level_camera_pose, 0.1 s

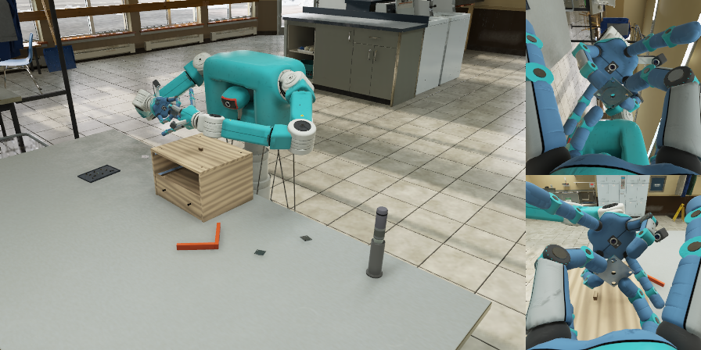R -317 494 1576, 71 0 -70, -49 71 -50, 21, tips 0 -18 111, 86 0 116, 0 17 111, -86 0 116. L -316 493 1574, -72 -1 70, -50 -69 -52, 39, tips 0 26 112, 90 0 114, 0 -26 111, -96 0 109. Base. Camera 1588, 0 43 90, 100 0 0
R421623644571500430451571450021t500500500i500500500m500500500r500500500 L421623643428499570450431448039t500500500i500500500m500500500r500500500 B500500500

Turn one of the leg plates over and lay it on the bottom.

R421623644571500430451571450007t500502498m500497499 L420623645428499570450431448039t500499500i502500498m500499500
